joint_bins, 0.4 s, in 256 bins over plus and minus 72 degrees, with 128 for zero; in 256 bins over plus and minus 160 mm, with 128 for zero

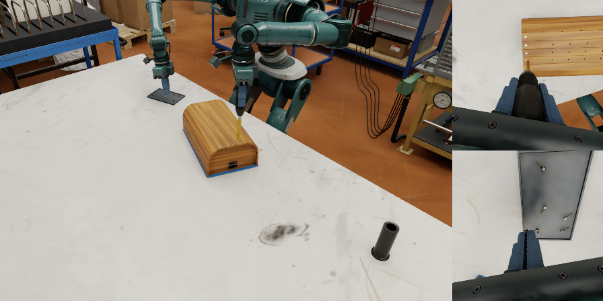R joints 93 46 -120 105 -91 55 116, 432 -186 815, 2 16 -99, -85 -51 -10, 2. L joints 107 54 -99 81 -81 96 -10, 515 355 1032, 0 0 -100, -60 -80 0, 31. Torso joints 379. Base. Camera 1225 1058 1586, -54 -59 -60, -74 67 1

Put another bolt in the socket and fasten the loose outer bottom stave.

117 140 143 126 151 117 41 8 131 121 132 135 132 132 139 0 128 128 128 128
